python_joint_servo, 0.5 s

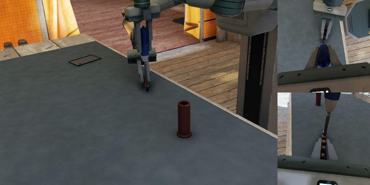R joints 63 43 -84 113 -122 29 11, 610 -2 22, 35 77 -53, 91 -42 0, 16. L joints 96 17 -84 89 -85 97 -24, 621 24 177, 0 -1 -100, -99 12 0, 33. Torso joints 587. Base. Camera 1254 1118 573, -43 -80 -42, -86 50 -6
right.servo_j([1.102, 0.742, -1.459, 1.975, -2.125, 0.505, 0.184])
right.gripper.move(0.016)
left.servo_j([1.670, 0.300, -1.461, 1.556, -1.479, 1.701, -0.424])
left.gripper.move(0.033)
torso.move(0.587)
base.move(0.000, 0.000, 0.000)

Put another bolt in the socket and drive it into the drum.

right.servo_j([1.105, 0.741, -1.464, 1.971, -2.116, 0.501, 0.175])
right.gripper.move(0.011)
left.servo_j([1.661, 0.302, -1.466, 1.558, -1.487, 1.695, -0.426])
left.gripper.move(0.023)
